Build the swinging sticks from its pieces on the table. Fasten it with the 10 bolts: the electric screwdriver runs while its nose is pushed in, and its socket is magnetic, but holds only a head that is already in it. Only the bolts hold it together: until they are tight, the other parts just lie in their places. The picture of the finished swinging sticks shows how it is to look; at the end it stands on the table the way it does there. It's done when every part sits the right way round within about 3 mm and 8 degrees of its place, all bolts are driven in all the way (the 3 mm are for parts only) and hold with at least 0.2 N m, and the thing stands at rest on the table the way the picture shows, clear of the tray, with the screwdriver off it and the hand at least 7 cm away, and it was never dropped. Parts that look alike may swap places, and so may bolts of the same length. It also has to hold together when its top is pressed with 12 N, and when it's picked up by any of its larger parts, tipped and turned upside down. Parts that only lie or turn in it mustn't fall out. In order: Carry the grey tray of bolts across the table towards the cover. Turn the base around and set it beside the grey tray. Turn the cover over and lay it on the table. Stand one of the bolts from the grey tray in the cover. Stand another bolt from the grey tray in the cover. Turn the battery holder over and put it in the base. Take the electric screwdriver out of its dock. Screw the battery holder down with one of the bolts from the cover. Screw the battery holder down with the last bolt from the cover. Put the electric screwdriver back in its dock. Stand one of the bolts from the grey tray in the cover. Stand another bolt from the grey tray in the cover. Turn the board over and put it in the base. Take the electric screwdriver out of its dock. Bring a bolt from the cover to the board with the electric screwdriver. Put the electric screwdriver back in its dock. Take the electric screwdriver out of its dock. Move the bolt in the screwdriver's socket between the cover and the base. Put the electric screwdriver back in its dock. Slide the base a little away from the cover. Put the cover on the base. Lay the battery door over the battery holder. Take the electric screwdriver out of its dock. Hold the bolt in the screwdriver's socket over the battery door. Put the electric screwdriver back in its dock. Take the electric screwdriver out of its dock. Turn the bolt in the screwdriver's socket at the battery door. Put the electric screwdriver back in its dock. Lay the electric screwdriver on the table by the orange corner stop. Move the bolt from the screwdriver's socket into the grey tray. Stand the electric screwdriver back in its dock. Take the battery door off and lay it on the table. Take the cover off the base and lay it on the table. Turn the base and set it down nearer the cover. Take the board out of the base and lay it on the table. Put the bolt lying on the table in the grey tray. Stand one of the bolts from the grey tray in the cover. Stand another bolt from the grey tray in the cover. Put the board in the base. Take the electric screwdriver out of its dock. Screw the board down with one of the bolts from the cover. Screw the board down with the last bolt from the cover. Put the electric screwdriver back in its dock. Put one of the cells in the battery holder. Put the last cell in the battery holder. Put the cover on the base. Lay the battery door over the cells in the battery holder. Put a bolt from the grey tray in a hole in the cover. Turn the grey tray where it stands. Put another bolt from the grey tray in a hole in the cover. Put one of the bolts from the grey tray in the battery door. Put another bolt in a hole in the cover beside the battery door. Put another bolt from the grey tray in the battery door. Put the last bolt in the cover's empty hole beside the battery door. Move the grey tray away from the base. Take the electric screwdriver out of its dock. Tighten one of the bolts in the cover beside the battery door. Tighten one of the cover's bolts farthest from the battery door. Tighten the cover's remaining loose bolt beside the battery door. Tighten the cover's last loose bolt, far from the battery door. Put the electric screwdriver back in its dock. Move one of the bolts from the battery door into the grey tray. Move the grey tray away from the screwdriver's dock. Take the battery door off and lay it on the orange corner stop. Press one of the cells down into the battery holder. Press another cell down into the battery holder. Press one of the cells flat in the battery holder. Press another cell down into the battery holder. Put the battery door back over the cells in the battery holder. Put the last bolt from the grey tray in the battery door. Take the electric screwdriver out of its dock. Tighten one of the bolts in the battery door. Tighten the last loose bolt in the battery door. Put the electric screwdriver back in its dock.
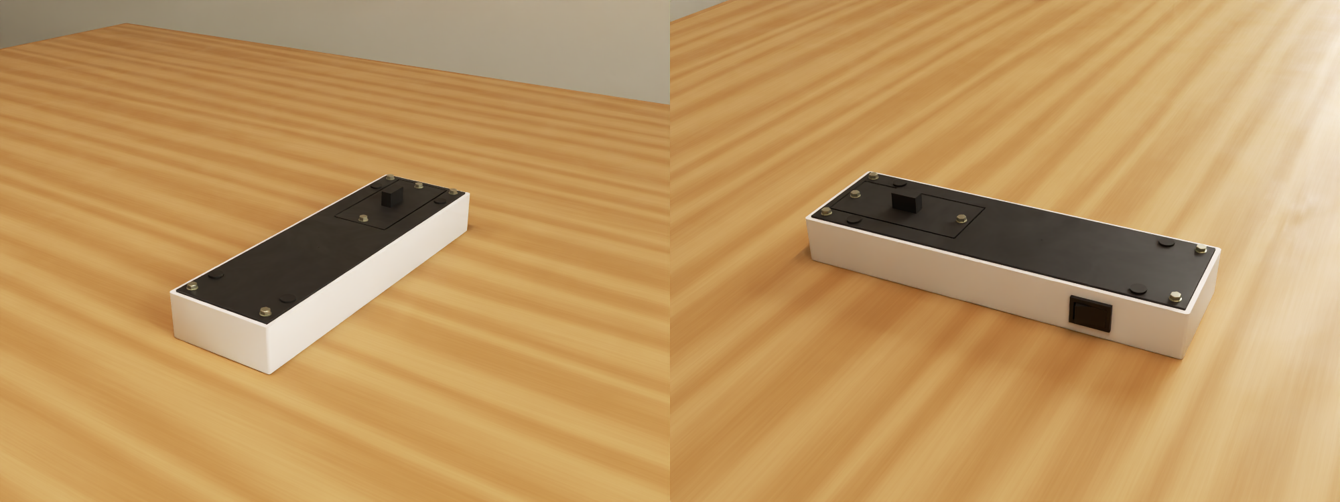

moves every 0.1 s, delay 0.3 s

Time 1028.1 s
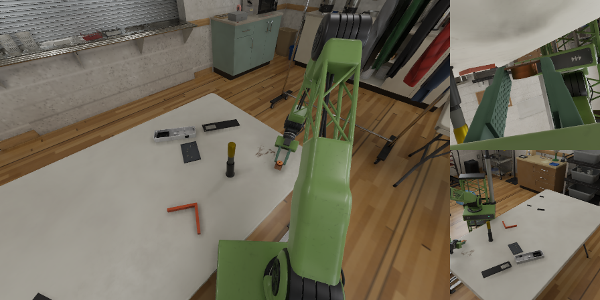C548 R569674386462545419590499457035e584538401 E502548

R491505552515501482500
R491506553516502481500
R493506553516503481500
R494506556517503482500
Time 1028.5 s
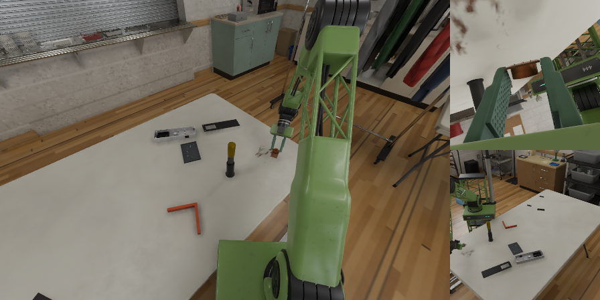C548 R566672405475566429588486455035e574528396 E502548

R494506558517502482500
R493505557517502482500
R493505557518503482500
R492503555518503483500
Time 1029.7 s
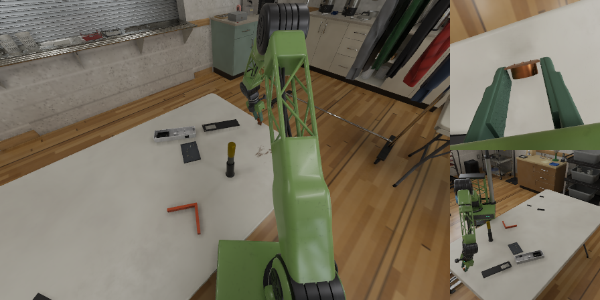C548 R556676479537593496558473423035e539532401 E502548

R492498556521502486500
R492498552520501487500
R493498546518501488500
R494498534513500491500
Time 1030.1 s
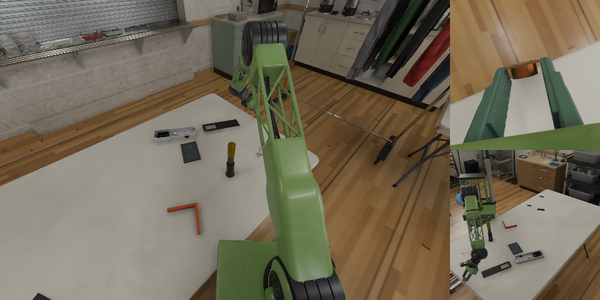C548 R553674505556580519550486414035e529543407 E502548

R497499522509500494500
R499499511505500497500
R500501505
hold
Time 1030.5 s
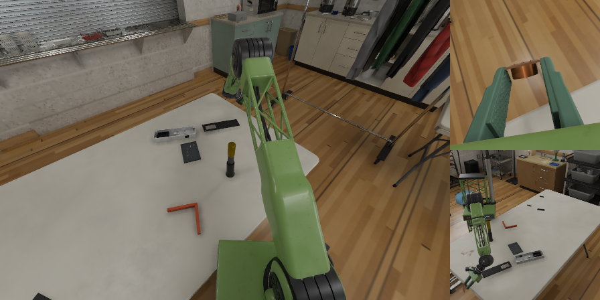C548 R550673522568565534547498412035e522556413 E502548

hold
hold
R500500500
hold
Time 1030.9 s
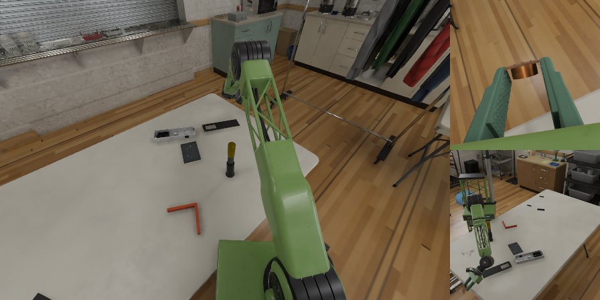C548 R550673524569563536547500412035e521558414 E502548

hold
B500500503
B500500511
R499500500501500499500 B500500525
B500500538
B500500550
B500500559
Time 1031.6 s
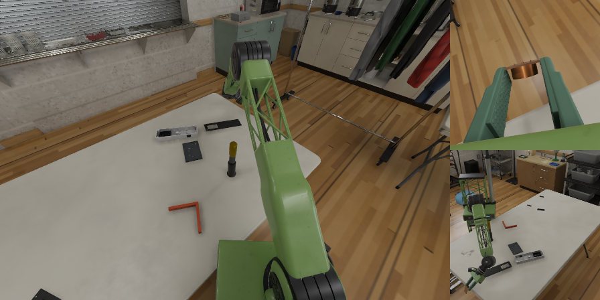C548 R550673524569563536547500412035e522558414 E502548

B500500566
B500500571
B500500573
B500500572
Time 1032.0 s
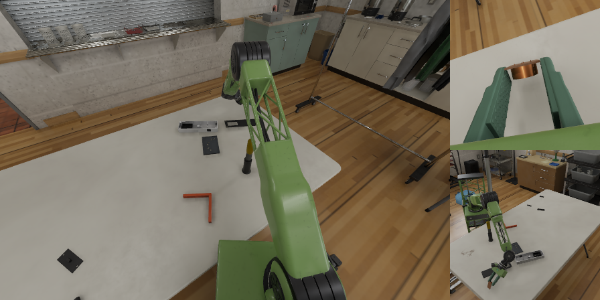C548 R550673524569562537547500412035e525558415 E502548

B500500568
B501500561
B500500552
B499500542
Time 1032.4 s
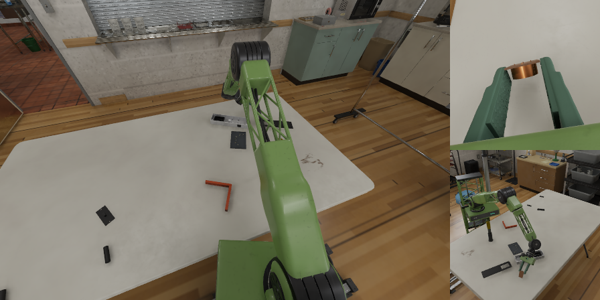C548 R550673524569562537547500412035e525559415 E502548

B500500530
B501500517
hold
hold
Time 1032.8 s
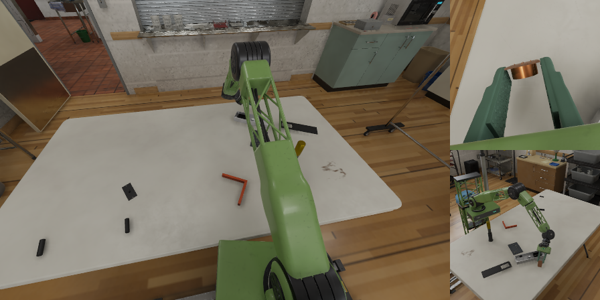C548 R550673524569562537547500412035e523558415 E502548

hold
hold
hold
hold
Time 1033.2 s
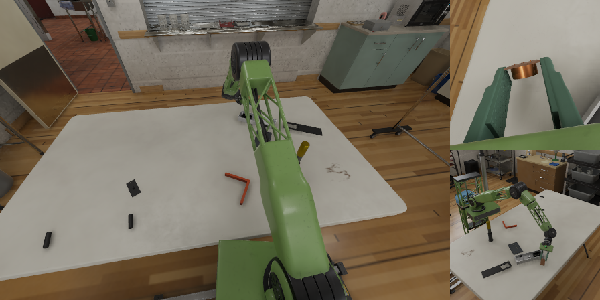C548 R550673524569562537547500412035e521558414 E502548

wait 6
R504501500
R512504499500501500500
R515509498500502500500
R509516499
R501517498498500503500
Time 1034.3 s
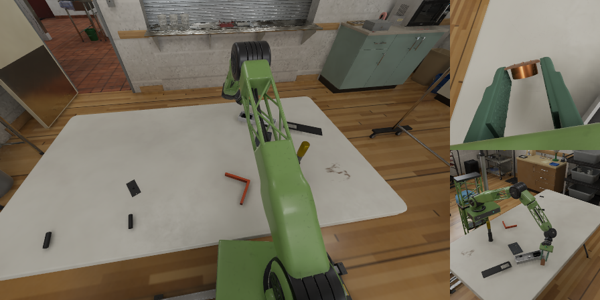C548 R550673524569562537547500412035e521558414 E502548

R496512497496500508500
R494506496495500512500
R492507496494500513500
R492507495493500513500
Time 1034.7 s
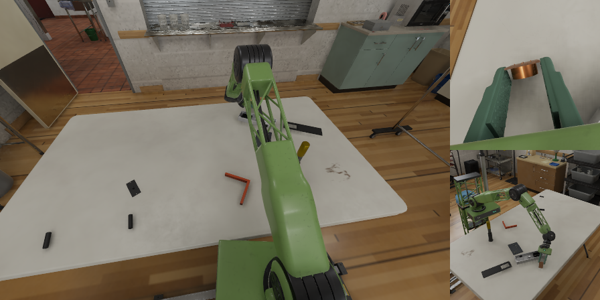C548 R554680523569564535545500411035e523561416 E502548

R492507496493500514500
R493507496493500514500
R493507497493500514500
R494506498493500513500
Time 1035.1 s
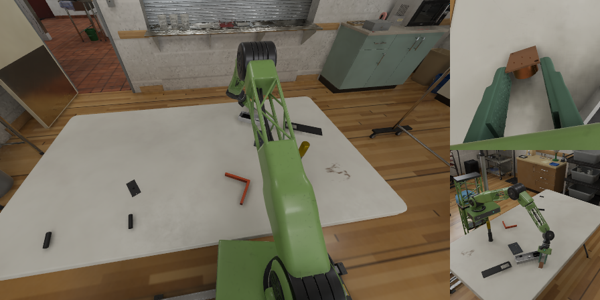C548 R551682522556578529546500411033e527558415 E502548

R494505497493500513500
R494505498493500514500
R500500500500500500500
hold
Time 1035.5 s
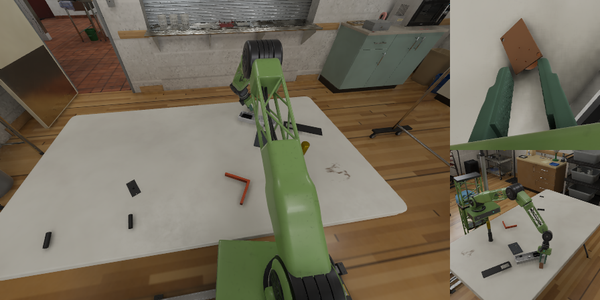C548 R547685521539590520545500411029e532558416 E502548

hold
hold
hold
hold
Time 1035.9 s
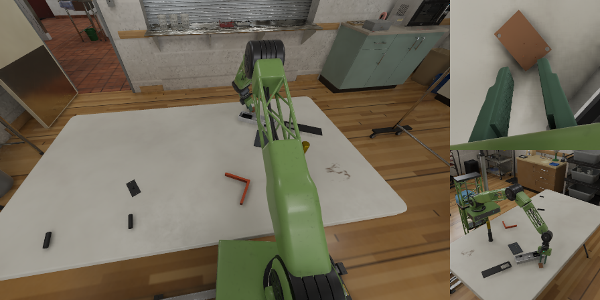C548 R546685520535592518546500411029e533558416 E502548

hold
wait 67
R500496499
R498486498
R497477497499498500500
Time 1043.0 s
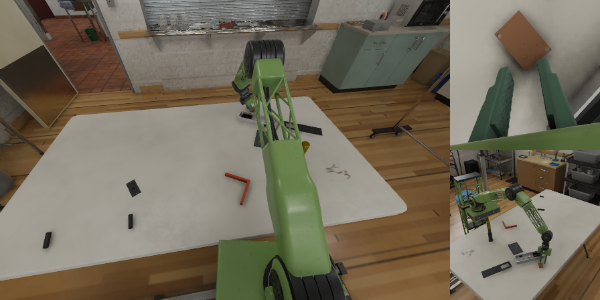C548 R547685520535592518545500411029e533558416 E502548

R498477498497492501500
R501482499494485501500
R504490500491479501500
R505494500491476502510
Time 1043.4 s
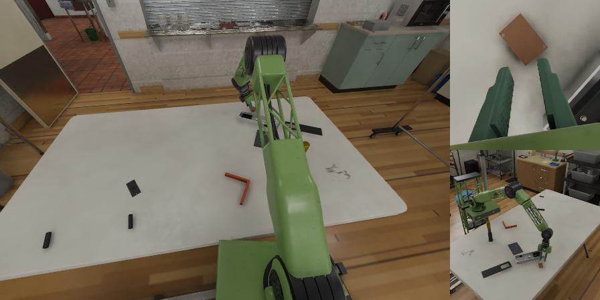C548 R546678519534592518548499412029e533554414 E502548

R506497500491475503500
R506496500491474502513
R506496499492473502500
R506496498493473503504
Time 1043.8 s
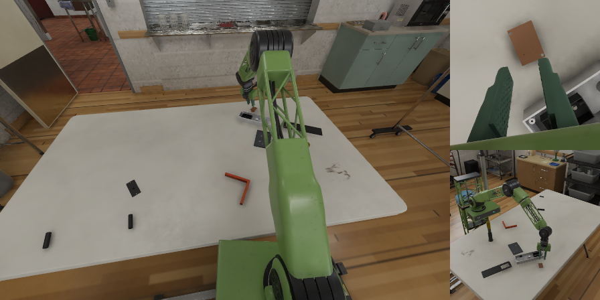C548 R547674519526595517574491433038e537550412 E502548

R506496499494473503500
R506498500494473503504
R506496500495473503500
R506496500496473503505
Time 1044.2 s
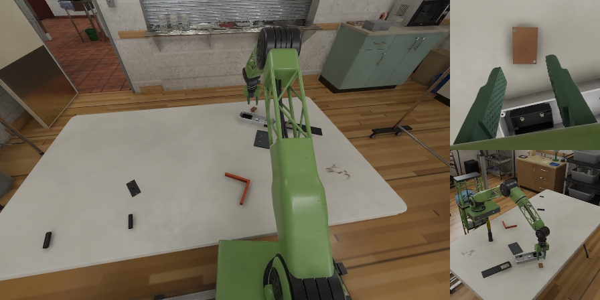C548 R550672519517598515595488470048e542548411 E502548

R506496500497473503500
R506496500497473503504
R505496500498473504500
R505496500499473504504
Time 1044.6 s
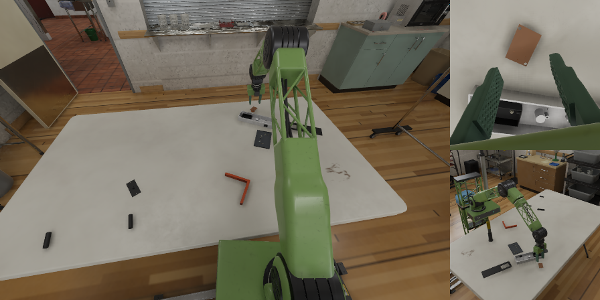C548 R552671519507599513599492512056e548547411 E502548

R507496499499473504500
R506496499500473504505
R505496500501475503500
R505496500501479503500
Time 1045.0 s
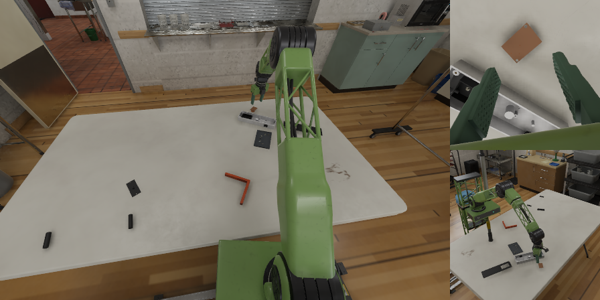C548 R555669518497599512586497552063e554547411 E502548

R504498501501484503500
R503500500501490502500
R500500500501495501500
R500500500500498500500
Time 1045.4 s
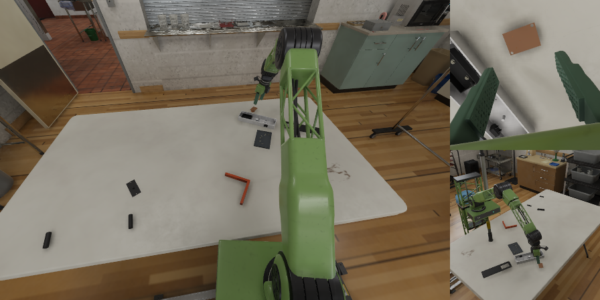C548 R557667518488599510562499578068e559548411 E502548

hold
R500500500
hold
hold
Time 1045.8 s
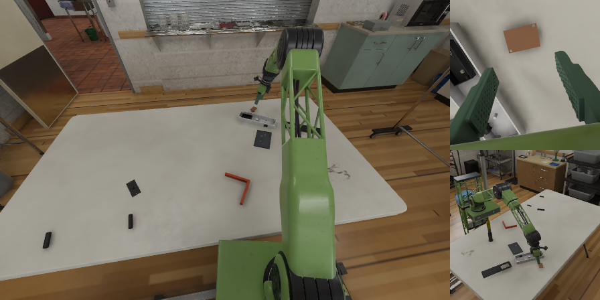C548 R558667518486599510556499583068e560548411 E502548

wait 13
R498505502
R494515505
R489525508500501499500
R486528510500502499500
R487525508
R493520505500501500500
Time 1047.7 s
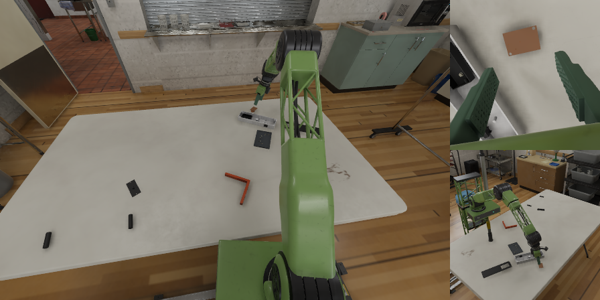C548 R557670519486599510556499583068e559551413 E502548

R497514502
R498512500
R498511500
R499507500
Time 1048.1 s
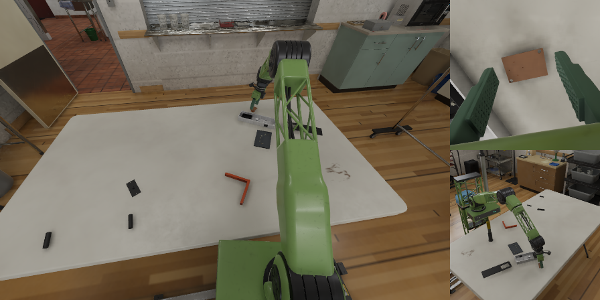C548 R552681523488599510558499581068e556559417 E502548

R500504500
R500502500
R500501500500500500479
hold
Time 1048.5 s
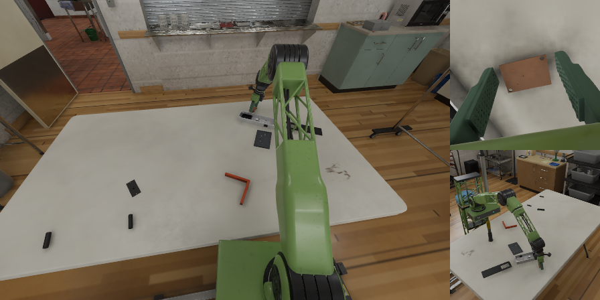C548 R551685523488599510558499581068e556562418 E502548

hold
hold
hold
hold
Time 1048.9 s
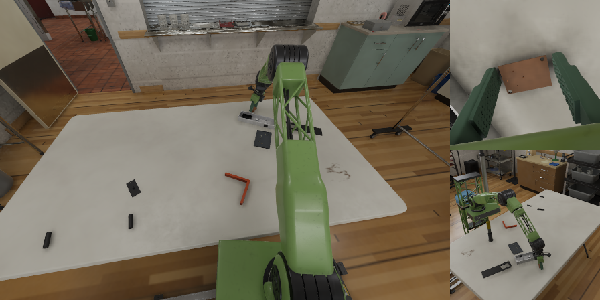C548 R551686523488599510558499581054e556562418 E502548

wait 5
R500499500
R500490500
R500478499
R502473495500505499500
R505476491499512499500
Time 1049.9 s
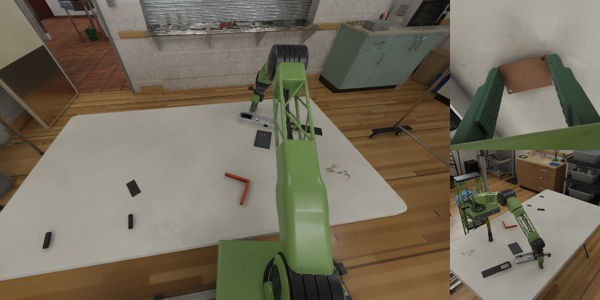C548 R551686523488599510558499581052e556562418 E502548

R508485484498518499500
R512493479499524499500
R513499476499527499500
R513500475499527499500
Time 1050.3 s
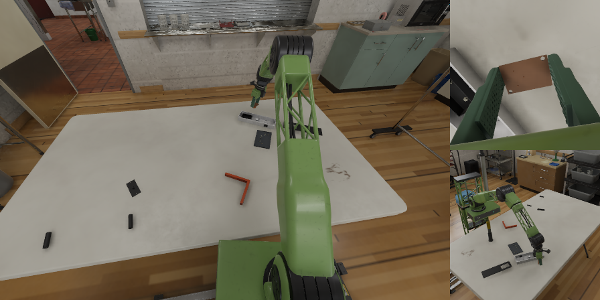C548 R552675520490599511568499573052e556554414 E502548

R512500476500527499500
R512499477500528499500
R511500477500528499500
R511501476501527499500
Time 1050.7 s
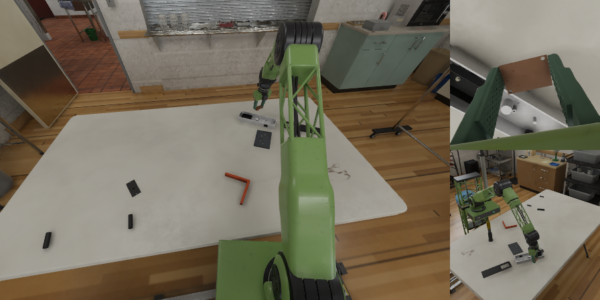C548 R558675509496599513592499540052e557544409 E502548

R511499477502526500500
R510498479502524500500
R508500484501518500500
R505500490501512500500
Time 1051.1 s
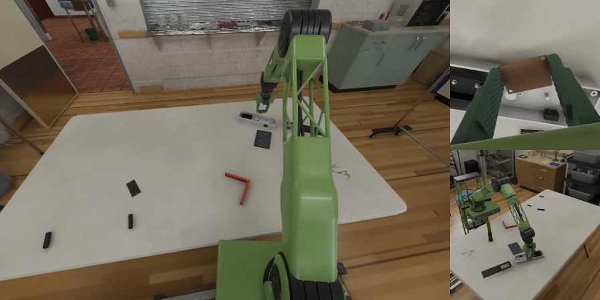C548 R563675499502599515600498498052e557536403 E502548

R503500494500507500500
R501500497
hold
hold
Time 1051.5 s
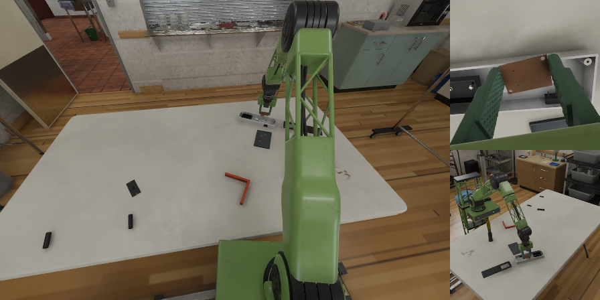C548 R566675493505599516596499474052e558531400 E502548

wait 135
R500499500501501500500
R499500498501503500500
R497500494500506501500
R497500494500506501500
